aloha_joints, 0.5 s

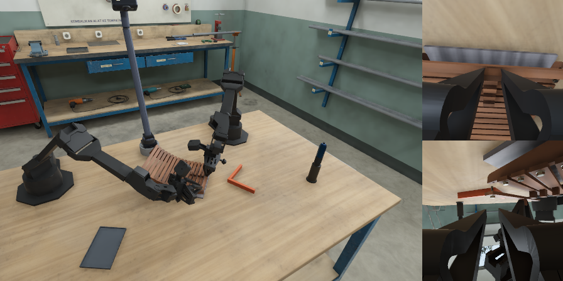R joints 42 48 67 79 52 -105, 425 74 75, -15 91 -39, -99 -17 0, 13. L joints 41 20 95 16 65 -95, 352 148 61, -15 -19 -97, 77 -64 0, 17. Camera 1048 -253 751, -72 43 -54, 49 87 4
[0.719, 0.354, 1.665, 0.271, 1.128, -1.659, 0.26, 0.737, 0.844, 1.165, 1.381, 0.909, -1.827, 0.20]

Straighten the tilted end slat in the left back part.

[0.717, 0.357, 1.670, 0.279, 1.126, -1.666, 0.10, 0.737, 0.845, 1.165, 1.382, 0.909, -1.827, 0.20]
